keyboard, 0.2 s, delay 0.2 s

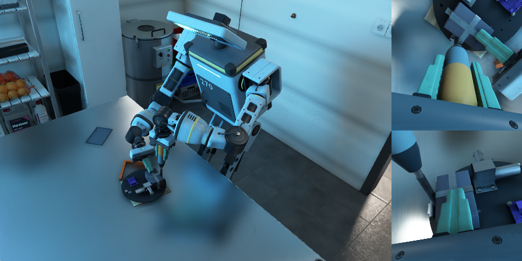R -161 1046 1073, 48 36 -80, -86 -1 -52, 0. L -106 944 1065, -4 100 -1, -81 -3 59, 34. Base. Camera 1113, 3 60 80, 100 -5 0

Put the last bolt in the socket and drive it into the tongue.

L> a2 f1 l1 x34
